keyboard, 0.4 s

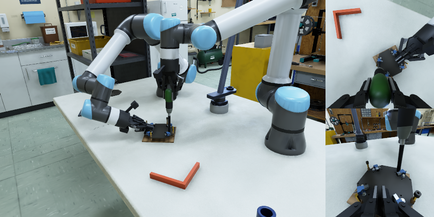R -90 491 977, 87 45 22, 23 4 -97, 8. L 12 328 946, -5 100 -4, -82 -1 57, 36. Camera 1295, -2 38 92, 100 5 0

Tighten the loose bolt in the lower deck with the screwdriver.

L> r2 x10
